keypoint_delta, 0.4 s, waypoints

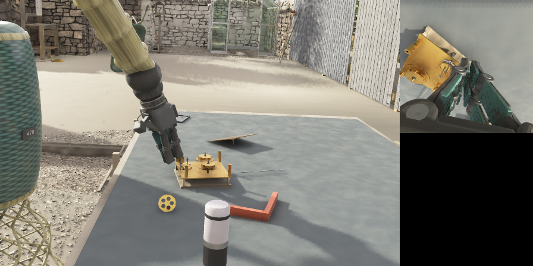R -58 364 1130, 32 93 19, -60 4 80, 4. Camera 428, 1 26 97, 100 -5 0

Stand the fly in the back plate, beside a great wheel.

R502501501496500503501500495
